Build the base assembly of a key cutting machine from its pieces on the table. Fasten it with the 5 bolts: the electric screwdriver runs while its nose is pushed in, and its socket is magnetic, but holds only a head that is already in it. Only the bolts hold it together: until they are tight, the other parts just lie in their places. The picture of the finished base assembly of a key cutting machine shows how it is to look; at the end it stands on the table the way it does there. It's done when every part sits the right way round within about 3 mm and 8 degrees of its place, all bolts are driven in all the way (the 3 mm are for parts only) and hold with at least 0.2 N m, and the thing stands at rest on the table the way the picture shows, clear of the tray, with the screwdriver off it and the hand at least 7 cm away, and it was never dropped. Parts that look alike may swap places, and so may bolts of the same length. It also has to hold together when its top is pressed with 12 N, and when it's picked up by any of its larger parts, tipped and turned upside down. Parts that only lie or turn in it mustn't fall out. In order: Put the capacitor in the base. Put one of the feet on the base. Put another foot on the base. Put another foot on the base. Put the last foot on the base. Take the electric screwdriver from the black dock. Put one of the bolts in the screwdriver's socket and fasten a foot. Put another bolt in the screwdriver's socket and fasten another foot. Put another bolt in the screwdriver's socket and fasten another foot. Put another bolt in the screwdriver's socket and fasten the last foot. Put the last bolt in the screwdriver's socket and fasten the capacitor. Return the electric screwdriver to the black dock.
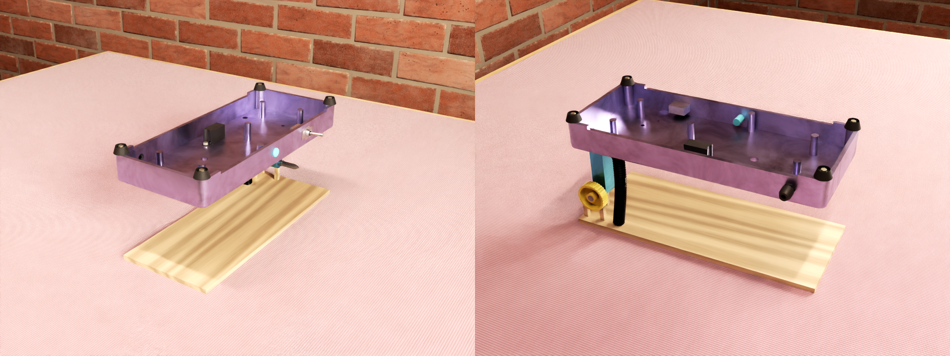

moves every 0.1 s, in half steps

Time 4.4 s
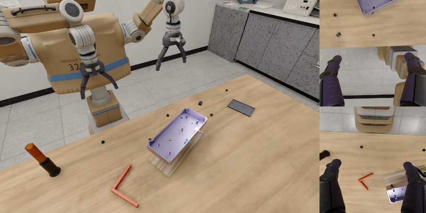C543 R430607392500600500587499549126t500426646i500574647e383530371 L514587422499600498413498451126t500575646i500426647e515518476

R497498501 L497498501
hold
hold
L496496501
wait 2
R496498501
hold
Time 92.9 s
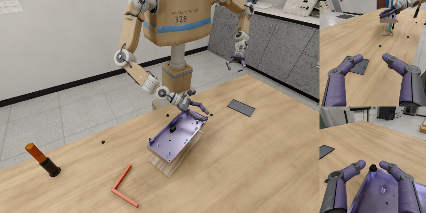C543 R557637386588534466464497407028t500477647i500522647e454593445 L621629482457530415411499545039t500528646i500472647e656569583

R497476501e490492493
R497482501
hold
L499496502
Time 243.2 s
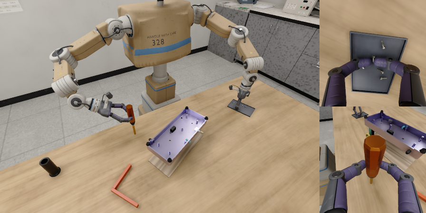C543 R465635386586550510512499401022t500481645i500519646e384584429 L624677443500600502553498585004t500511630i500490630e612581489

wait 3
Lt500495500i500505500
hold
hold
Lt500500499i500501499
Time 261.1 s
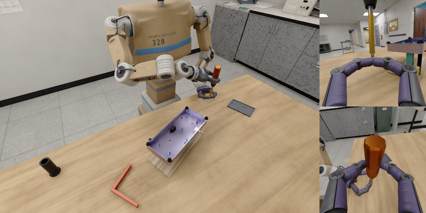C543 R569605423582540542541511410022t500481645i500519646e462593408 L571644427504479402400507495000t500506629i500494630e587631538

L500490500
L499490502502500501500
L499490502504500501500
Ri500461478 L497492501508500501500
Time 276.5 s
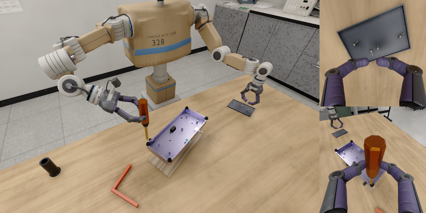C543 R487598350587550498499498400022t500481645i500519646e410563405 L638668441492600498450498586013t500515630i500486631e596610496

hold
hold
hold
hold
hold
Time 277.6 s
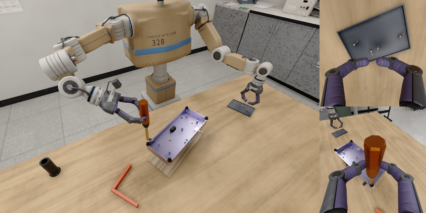C543 R487599350587550498499498400022t500481645i500519646e411563404 L638668441492600498450498586013t500515630i500486631e596610496

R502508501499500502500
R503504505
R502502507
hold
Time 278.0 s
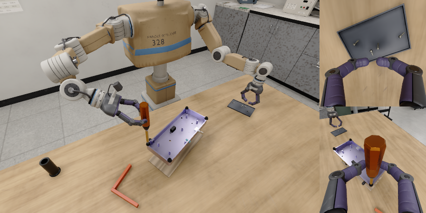C543 R487601349586551498499498400022t500481645i500519646e412564404 L638668441492600498450498586013t500515630i500486631e596610496

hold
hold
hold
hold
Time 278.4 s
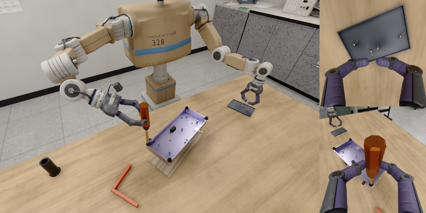C543 R487601349586551498499498400022t500481645i500519646e412564404 L638668441492600498450498586013t500515630i500486631e596610496

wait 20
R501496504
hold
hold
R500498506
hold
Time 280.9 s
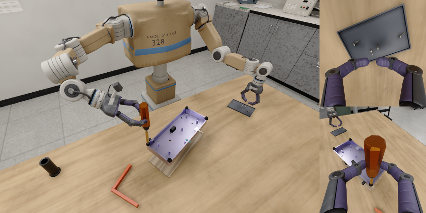C543 R487601349586551498499498400022t500481645i500519646e412564404 L638668441492600498450498586013t500515630i500486631e596610496

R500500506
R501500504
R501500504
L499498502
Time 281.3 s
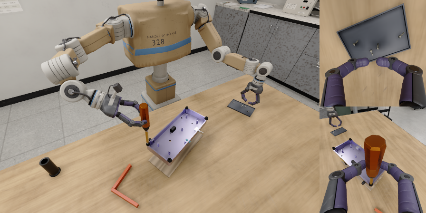C543 R487601349586551498499498400022t500481645i500519646e412564404 L638668442492600498450498586013t500515630i500486631e596610496

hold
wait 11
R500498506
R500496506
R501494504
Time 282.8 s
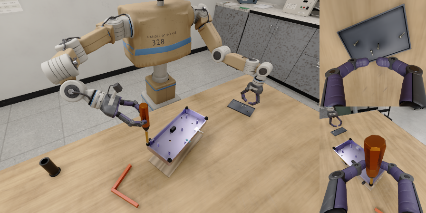C543 R487601349586551498499498400022t500481645i500519646e412564404 L638668441492600498450498586013t500515630i500486631e596609495

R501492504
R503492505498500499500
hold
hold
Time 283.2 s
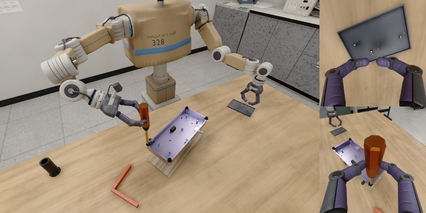C543 R487601349586551498499497400022t500481645i500519646e412564404 L638668441492600498450498586013t500515630i500486631e596610495

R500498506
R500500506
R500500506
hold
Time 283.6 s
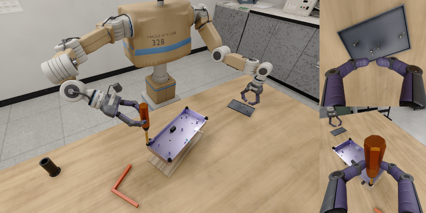C543 R487601349586550498499497400022t500481645i500519646e411564404 L638668441492600498450498586013t500515630i500486631e596610495

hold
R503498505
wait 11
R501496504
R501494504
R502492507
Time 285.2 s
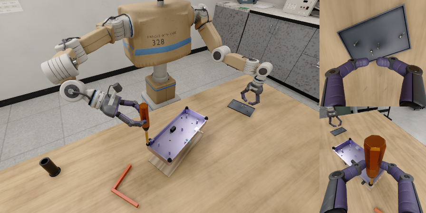C543 R487601349586551498499497400022t500481645i500519646e412564404 L638668441492600498450498586013t500515630i500486631e596609495

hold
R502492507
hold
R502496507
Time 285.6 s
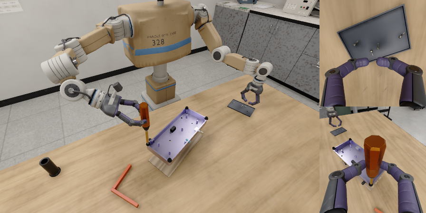C543 R487601349586551498499497400022t500481645i500519646e411564404 L638668441492600498450498586013t500515630i500486631e596610495

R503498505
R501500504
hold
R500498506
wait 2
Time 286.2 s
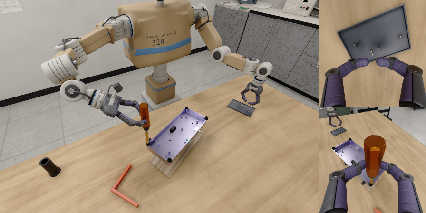C543 R487602349586551498499497400022t500481645i500519646e411564404 L638668441492600498450498586013t500515630i500486631e596609495

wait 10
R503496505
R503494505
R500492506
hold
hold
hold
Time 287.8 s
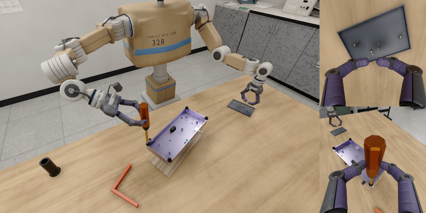C543 R487601349586551498499497400022t500481645i500519646e411564404 L638668441492600498450498586013t500515630i500486631e596610495

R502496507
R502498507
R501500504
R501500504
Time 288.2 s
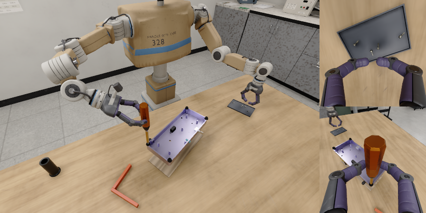C543 R487602349586551498499497400022t500481645i500519646e411565404 L638668441492600498450498586013t500515630i500486631e596610495

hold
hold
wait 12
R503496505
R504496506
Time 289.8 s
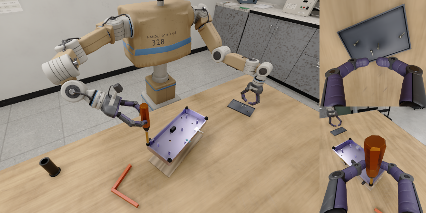C543 R487602349586551498499497400022t500481645i500519646e411565404 L638668441492600498450498586013t500515630i500486631e596610495

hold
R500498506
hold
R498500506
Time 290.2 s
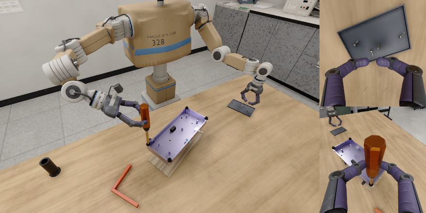C543 R487602349586551498499497400022t500481645i500519646e411565404 L638668441492600498450498586013t500515630i500486631e596610495

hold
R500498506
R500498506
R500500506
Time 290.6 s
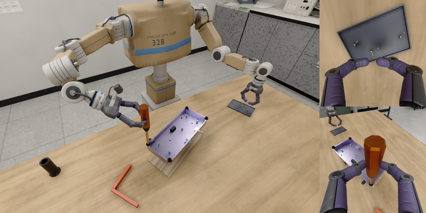C543 R487603349586551498499497400022t500481645i500519646e411565404 L638668441492600498450498586013t500515630i500486631e596610495

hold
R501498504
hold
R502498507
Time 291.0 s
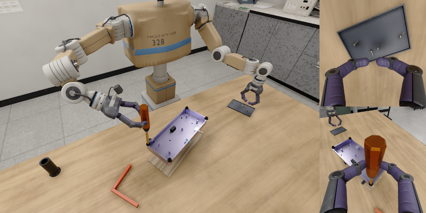C543 R487603349586550498499497400022t500481645i500519646e411565404 L638668441492600498450498586013t500515630i500486631e596609495

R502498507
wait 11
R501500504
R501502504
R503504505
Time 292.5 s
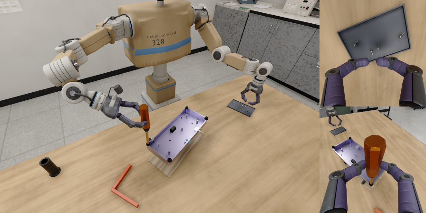C543 R487604350586550498499497400022t500481645i500519646e411566404 L638668441492600498450498586013t500515630i500486631e596609495

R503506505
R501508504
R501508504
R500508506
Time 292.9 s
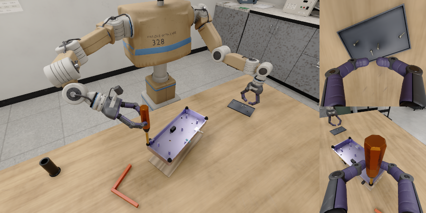C543 R487604349586550498499497400022t500481645i500519646e411566404 L638668441492600497450498586013t500515630i500486631e596609495

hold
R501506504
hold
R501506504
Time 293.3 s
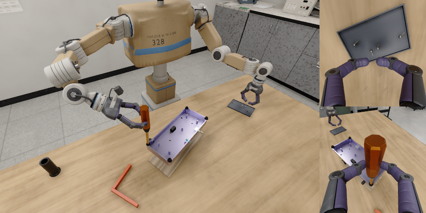C543 R487605350587550498499497400022t500481645i500519646e411566404 L638668441492600498450498586013t500515630i500486631e596609495

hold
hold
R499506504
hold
